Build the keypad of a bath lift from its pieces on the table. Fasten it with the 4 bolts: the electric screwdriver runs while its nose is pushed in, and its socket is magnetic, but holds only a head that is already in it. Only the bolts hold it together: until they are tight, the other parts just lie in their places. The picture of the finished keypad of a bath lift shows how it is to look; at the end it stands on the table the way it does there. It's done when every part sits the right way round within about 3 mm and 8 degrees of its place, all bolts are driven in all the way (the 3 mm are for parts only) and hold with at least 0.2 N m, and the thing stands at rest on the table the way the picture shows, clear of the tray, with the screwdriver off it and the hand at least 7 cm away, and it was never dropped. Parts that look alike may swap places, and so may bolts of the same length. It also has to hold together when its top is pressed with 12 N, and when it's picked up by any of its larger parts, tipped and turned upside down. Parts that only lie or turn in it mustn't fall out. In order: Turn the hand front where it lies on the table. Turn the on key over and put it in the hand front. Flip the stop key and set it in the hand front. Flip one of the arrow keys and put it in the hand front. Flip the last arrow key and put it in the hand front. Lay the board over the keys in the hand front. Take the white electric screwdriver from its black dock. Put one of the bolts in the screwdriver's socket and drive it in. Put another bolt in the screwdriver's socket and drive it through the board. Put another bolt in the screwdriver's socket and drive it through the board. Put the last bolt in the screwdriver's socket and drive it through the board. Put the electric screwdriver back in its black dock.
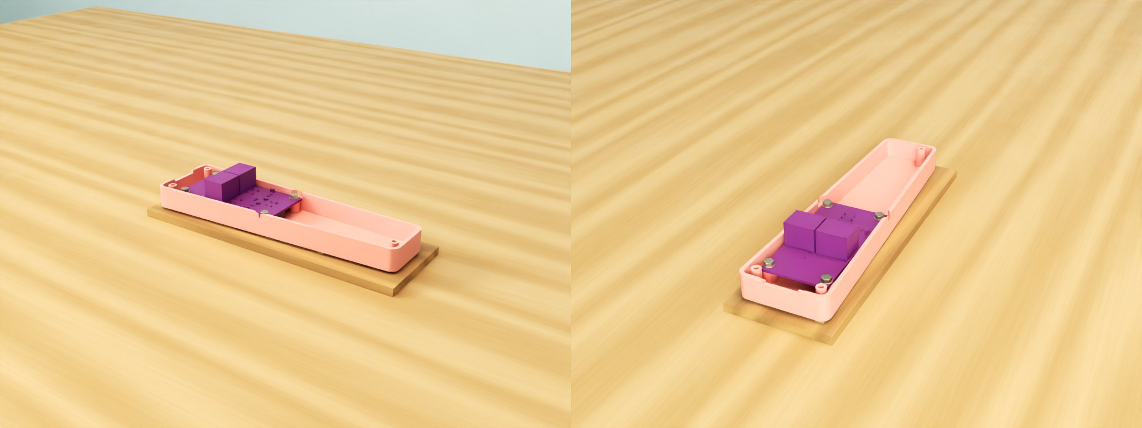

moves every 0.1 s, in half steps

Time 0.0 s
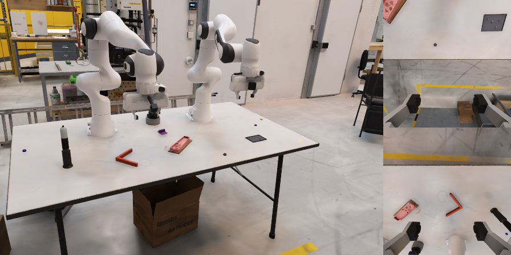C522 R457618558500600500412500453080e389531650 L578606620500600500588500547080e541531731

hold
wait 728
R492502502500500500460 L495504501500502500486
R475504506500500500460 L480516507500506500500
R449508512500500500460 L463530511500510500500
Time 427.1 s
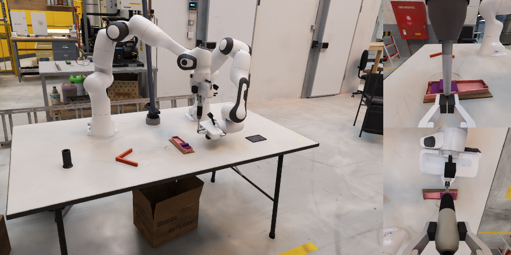C522 R521622642501600500547500412030e409534668 L520667642408506461461500592001e573555712

hold
hold
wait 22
L500498500499500502517
hold
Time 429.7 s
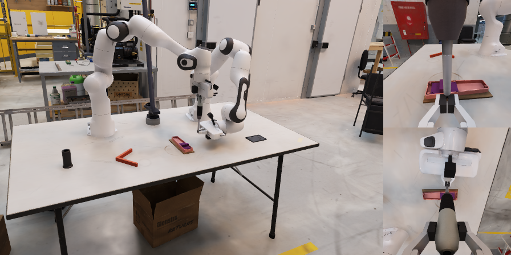C522 R520622642501600500547500412030e409534668 L520667642408505461461500592001e573555712

hold
hold
hold
hold
hold
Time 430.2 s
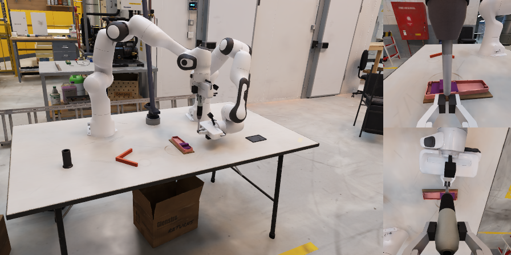C522 R520622642501600500547500412030e409534668 L520667642408505461461500592012e573555712

hold
R500496500500500500500
hold
R500490500 L507502504
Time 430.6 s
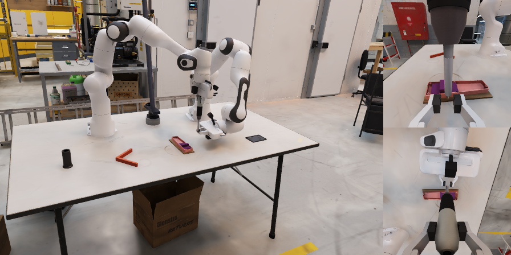C522 R520622642500600500547500412030e409534668 L520667642408505461461500592018e573555712

R501476498 L523502511
R494470490 L543500518498502496491
R478482466 L559500526488506488500
R463502441 L563500530479512481500
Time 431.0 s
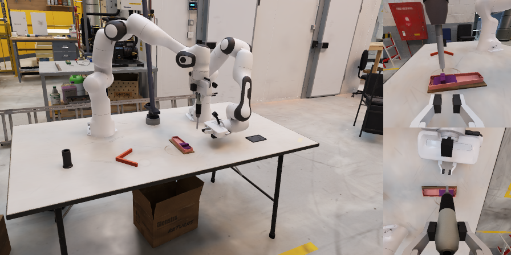C522 R518618638500600500547500412030e407533668 L530667646407508463464507593009e575554715

R455524427 L562502529468518472500
R458538433 L550502525459522467500
R471550455 L545504522459524464500
R484556476 L544502519459524464500
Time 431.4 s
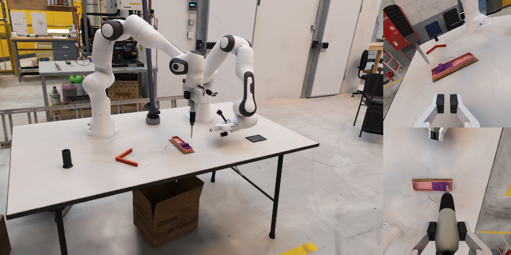C522 R510627626500600501547500412030e405533665 L541667652406522473483540590008e574550719

R492556493 L544500519458524461500
R498548499 L544502519458524461500
R499536502 L545502517459524464500
R500522500 L545504517459524464500
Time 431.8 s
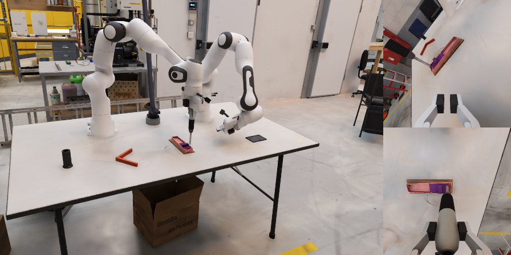C522 R510636626500600500547500412030e408535664 L549667655410537479509564576008e570546723

R500510500 L546502520459526464500
L544502519459528464500
L546502520460530465500
L544502519462532466500
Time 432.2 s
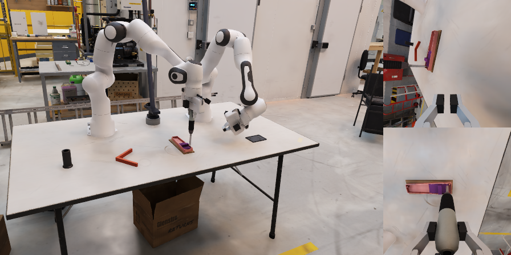C522 R510638626500600500547500412030e409535664 L560668660419556483544578545008e567541726

L546502520463534469500
L546502520464536470500
L548502521466536471500
L548500521467540469500
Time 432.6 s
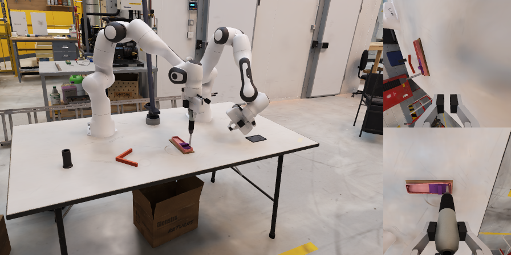C522 R510638626500600500547500412030e409535664 L569668665429569486568573509008e564538730

L549502519469542470500
L549502519471544471500
L548502521474546473500
L548500521476548474500
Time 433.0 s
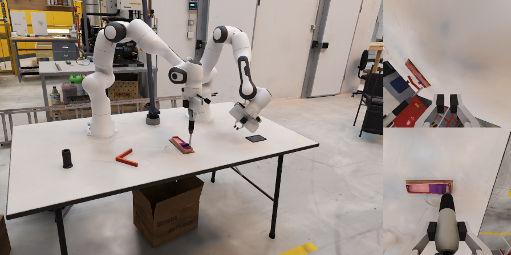C522 R510638626500600500547500412030e409535664 L580669669441580492578555470008e562536732

L548500521479548473500
L548500521479548473500
L546502520481550473500
L547502523485552475500
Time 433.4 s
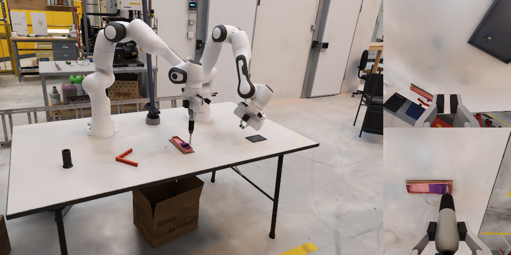C522 R510638626500600500547500412030e409535664 L590669674455589498568533435008e561535734

L548502521486552473500
L549502519484552472500
L545502517483552474500
L547502518485550475500
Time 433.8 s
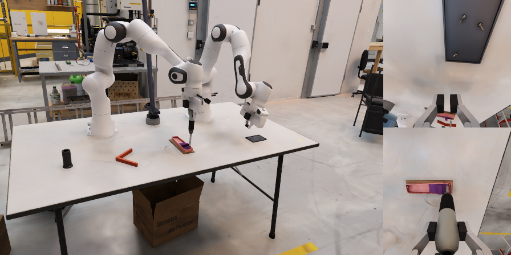C522 R510638626500600500547500412030e409535664 L599669677471596501546515413008e560534736

L550504518486550473500
L552510519487552474500
L551518520491550476500
L548526521493544480500
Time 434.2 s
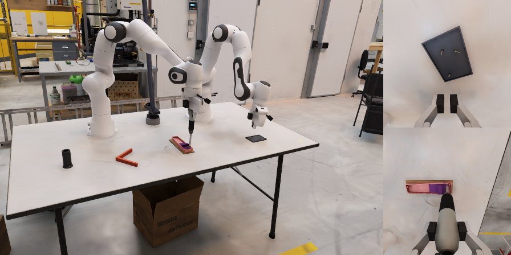C522 R510638626500600500547500412030e409535664 L611672682490600500507500400008e561534737

L542530520496538484500
L534530518499530486500
L527524513500520488500
L518518508501512494500
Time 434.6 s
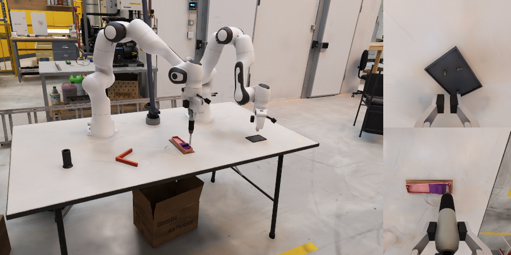C522 R510638626500600500547500412030e409535664 L617677685499600500488499401008e567537736

L510510503
hold
hold
L500500500500500500500
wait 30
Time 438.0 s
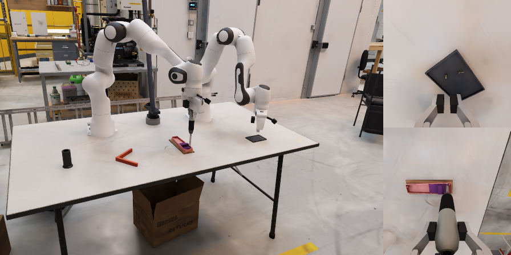C522 R510638626500600500547500412030e409535664 L618678685499600500486500401008e568538735

hold
hold
hold
hold
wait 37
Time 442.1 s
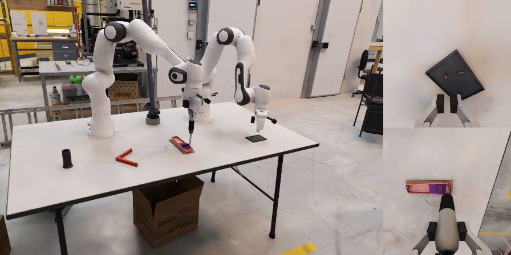C522 R510638626500600500547500412030e409535664 L618678685499600500486500401008e568538735

hold
hold
hold
hold
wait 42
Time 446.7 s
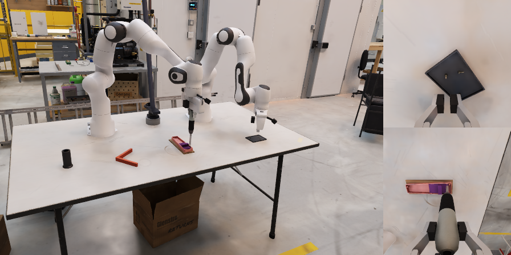C522 R510638626500600500547500412030e409535664 L618678685499600500486500401008e568538735

hold
hold
hold
hold
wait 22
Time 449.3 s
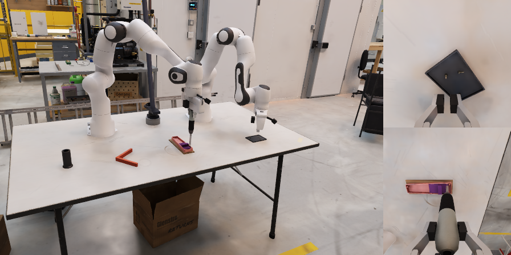C522 R510638626500600500547500412030e409535664 L618678685499600500486500401008e568538735

hold
hold
hold
hold
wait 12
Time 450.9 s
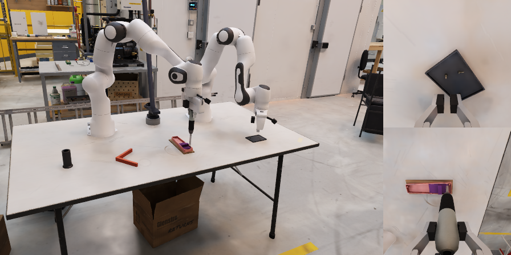C522 R510638626500600500547500412030e409535664 L618678685499600500486500401008e568538735

hold
hold
hold
hold
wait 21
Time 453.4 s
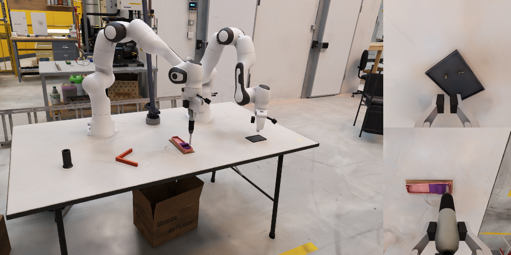C522 R510638626500600500547500412030e409535664 L618678685499600500486500401008e568538735

hold
hold
hold
hold
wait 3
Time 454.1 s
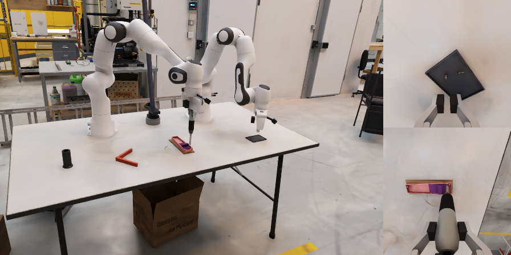C522 R510638626500600500547500412030e409535664 L618678685499600500486500401008e568538735

hold
hold
hold
hold
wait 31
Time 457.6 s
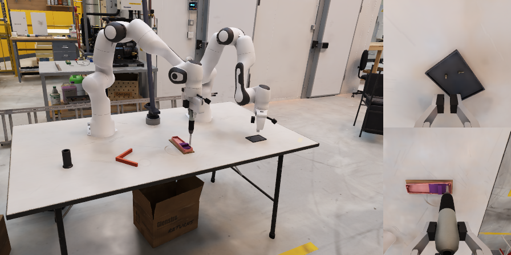C522 R510638626500600500547500412030e409535664 L618678685499600500486500401008e568538735

hold
hold
hold
hold
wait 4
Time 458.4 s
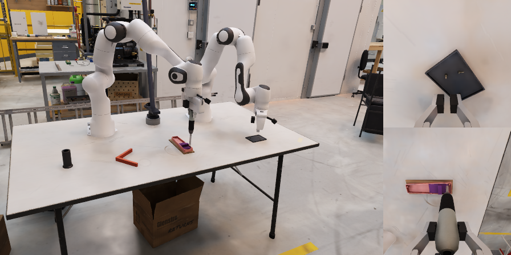C522 R510638626500600500547500412030e409535664 L618678685499600500486500401008e568538735

hold
hold
hold
hold
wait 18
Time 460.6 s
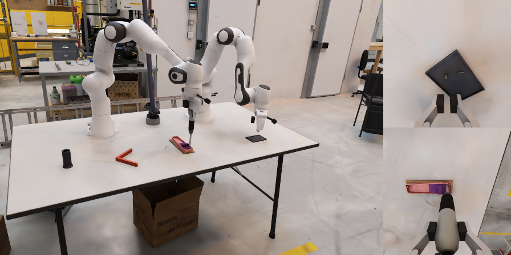C522 R510638626500600500547500412030e409535664 L618678685499600500486500401008e568538735

hold
hold
hold
hold
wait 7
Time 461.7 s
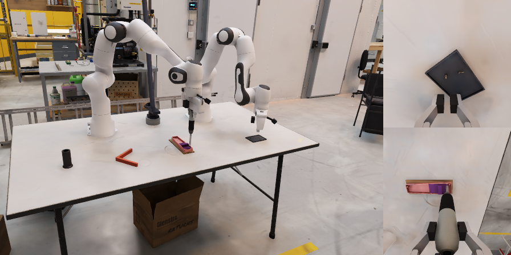C522 R510638626500600500547500412030e409535664 L618678685499600500486500401008e568538735

hold
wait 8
R500502500 L500508500
R502510501 L499524502
R502514501 L499536502500498500500
